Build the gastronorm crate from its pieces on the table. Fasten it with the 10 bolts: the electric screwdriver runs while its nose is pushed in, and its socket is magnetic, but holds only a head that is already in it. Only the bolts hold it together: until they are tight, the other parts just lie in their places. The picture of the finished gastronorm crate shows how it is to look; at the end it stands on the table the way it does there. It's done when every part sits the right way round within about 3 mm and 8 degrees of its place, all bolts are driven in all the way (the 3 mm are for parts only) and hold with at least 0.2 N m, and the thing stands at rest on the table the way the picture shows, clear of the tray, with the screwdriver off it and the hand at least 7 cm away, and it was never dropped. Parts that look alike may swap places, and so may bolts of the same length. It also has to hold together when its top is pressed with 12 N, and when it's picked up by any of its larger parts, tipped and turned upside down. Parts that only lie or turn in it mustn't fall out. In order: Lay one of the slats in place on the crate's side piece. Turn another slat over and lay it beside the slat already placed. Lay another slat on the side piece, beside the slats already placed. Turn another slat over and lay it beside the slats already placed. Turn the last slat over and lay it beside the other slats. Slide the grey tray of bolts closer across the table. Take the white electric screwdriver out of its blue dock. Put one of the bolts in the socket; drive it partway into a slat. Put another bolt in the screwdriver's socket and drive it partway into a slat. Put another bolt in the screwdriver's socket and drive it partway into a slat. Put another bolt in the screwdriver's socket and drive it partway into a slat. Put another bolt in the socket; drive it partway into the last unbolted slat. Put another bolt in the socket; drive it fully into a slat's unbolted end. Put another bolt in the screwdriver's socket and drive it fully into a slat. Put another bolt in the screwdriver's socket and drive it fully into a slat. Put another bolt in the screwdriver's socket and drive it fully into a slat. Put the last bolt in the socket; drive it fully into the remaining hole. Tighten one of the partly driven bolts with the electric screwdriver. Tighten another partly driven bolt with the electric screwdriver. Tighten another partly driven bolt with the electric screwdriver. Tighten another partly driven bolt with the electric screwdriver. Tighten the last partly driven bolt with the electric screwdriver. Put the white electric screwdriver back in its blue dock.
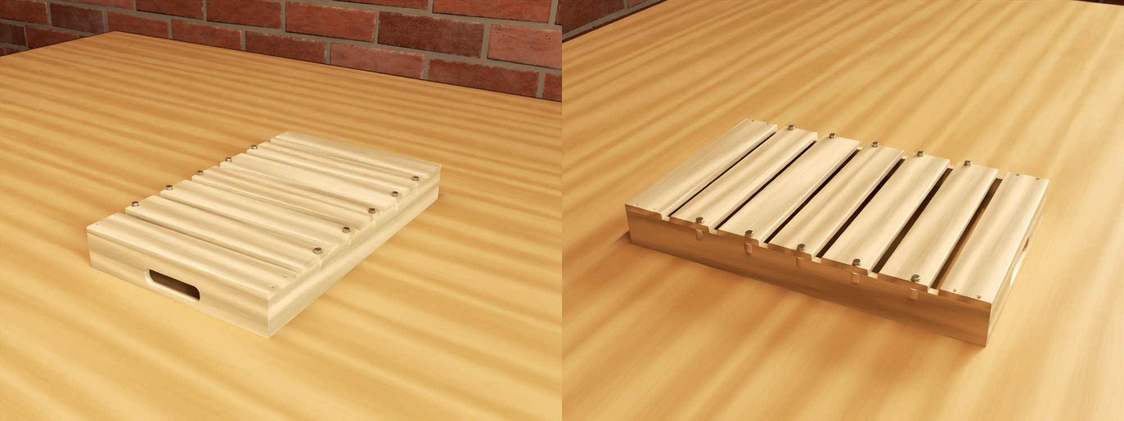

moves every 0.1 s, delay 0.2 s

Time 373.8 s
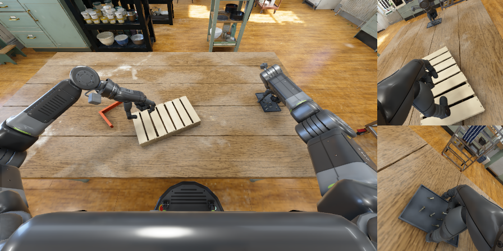C558 R614637378499600505600500507062t515495624i515602625m506543572r490540564l479539558e595580294 L449608329512597479409502458029t517484607i516422608m506456574r490460566l479461560e374576271 E500553

Rt500515502m500500497l500500498
Rt500515502i500489502m500500497r500500497l500500498
Rm500500497l500500498
Rm500500497r500501497l500501498
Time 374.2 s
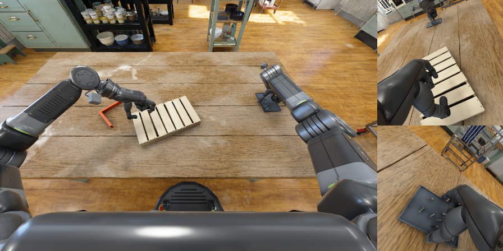C558 R615637378500600505600500507063t515494624i515600626m506543568r490540561l479539555e595580294 L449608329512597479409502458029t517484607i516422608m506456574r490460566l479461560e374576271 E500553

Rm500500497l500501498
Rr500501498
Rm500501498r500501498l500501499
Rl500501499
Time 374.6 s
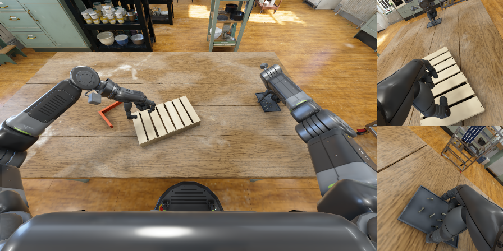C558 R615637378500600505600500507063t515494624i515600626m506544564r490541557l479540552e595580294 L449608329512597479409502458029t517484607i516422608m506456574r490460566l479461560e374576271 E500553

Rr500501499
Rm500501499r499501499l500501499
hold
Rr499501499
hold
Rr500501500
hold
hold
hold
hold
Rt501515502
Ri500490502
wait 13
R498499499
R498498499
R498497499t500516502
R498496499
R498496499500499501500
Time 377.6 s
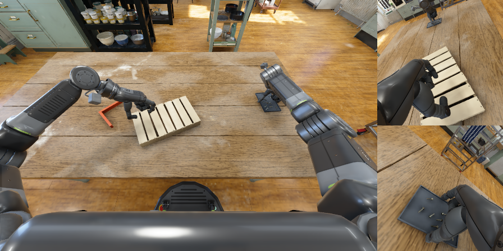C558 R614636378500600505600500507063t515495624i515600626m506545563r490543556l478542551e595579294 L449608329512597479409502458029t517484607i516422608m506456574r490460566l479461560e374576271 E500553

R498500498500498501500t500506501i500496501m500499501r500500501l500499501
R500502497500497500500t500500499i500501500m500499502
R500501496500496500500t500501500i500502500
R499501494500494500500t499502500i500499500
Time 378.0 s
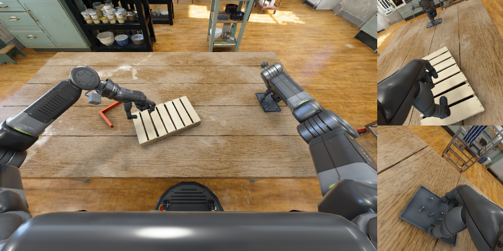C558 R614635378499600506600501509046t516506626i515589628m506544563r490543557l478541551e597579293 L449608329512597479409502458029t517484607i516422608m506456574r490460566l479461560e374576271 E500553

R501499500500501500500t498504500i500496500m500501499r500500499
Rl501501500
Rt499504500
Rt501505500i500499499
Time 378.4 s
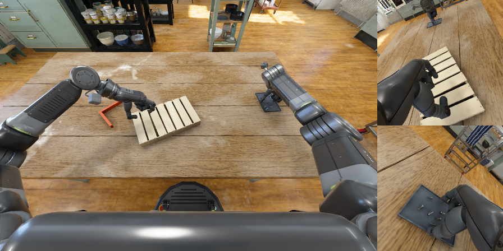C558 R614635378498600505599501510044t514507625i515586628m506545564r490543557l478541551e596580293 L449608329512597479409502458029t517484607i516422608m506456574r490460566l479461560e374576271 E500553

Ri500499499
Rm500500499
Rt501507500i500498500
Ri500498500l500500499
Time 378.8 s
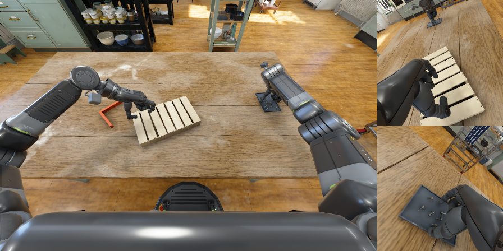C558 R614635377498600505600501510043t514507625i515585627m506545563r490543556l478542551e597579293 L449608329512597479409502458029t517484607i516422608m506456574r490460566l479461560e374576271 E500553

Rt501508499
Rt501507499
Rt501494499i500509498m500498509r500498507l501498506
Rt501493499m500499509
Rt501492500
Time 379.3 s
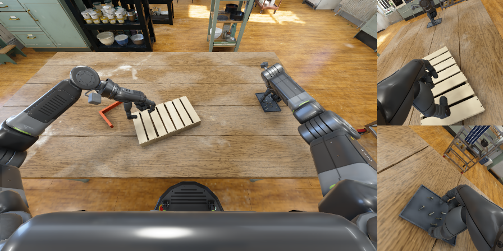C558 R614635378498600505599501510042t514508625i515583627m506545562r490543556l478542551e597580293 L449608329512597479409502458029t517484607i516422608m506456574r490460566l479461560e374576271 E500553

Rt501494500m500500505
Rr500500502l500500502
Ri499502500r500500502
Rt500502500m500500501r500500502
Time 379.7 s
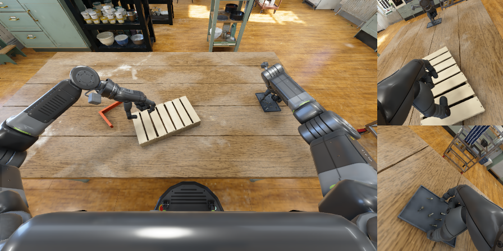C558 R614635377499600505600501510053t515499624i515590625m506544573r490541563l479540557e596580293 L449608329512597479409502458029t517484607i516422608m506456574r490460566l479461560e374576271 E500553

Rt499503500i499503500l500500501
Rr500499501
Ri500503500l500499501
Rt500501500
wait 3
Ri500503499
hold
hold
Ri500504500
hold
hold
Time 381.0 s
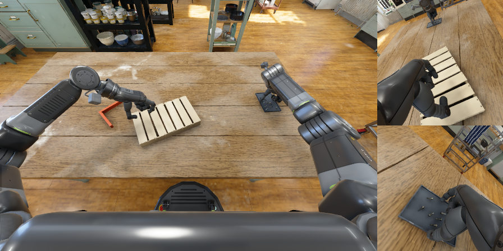C558 R614635377499600506600501510051t515502624i515591626m506543574r490540566l479539559e597580293 L449608329512597479409502458029t517484607i516422608m506456574r490460566l479461560e374576271 E500553

Ri500504499
hold
hold
hold
hold
hold
Ri500505499
hold
hold
Ri500505500
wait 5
